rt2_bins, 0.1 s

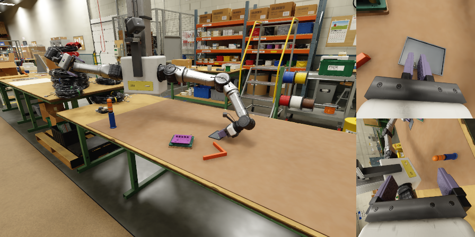R 365 -281 425, -20 84 -50, 44 -38 -82, 92. L 279 628 28, -20 -79 -57, -97 25 0, 13. Base. Camera 1393 707 537, -89 -29 -35, -30 96 -2

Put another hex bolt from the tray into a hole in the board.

0 128 128 128 128 128 128 5 128 128 128 129 128 129 223 128 128 128
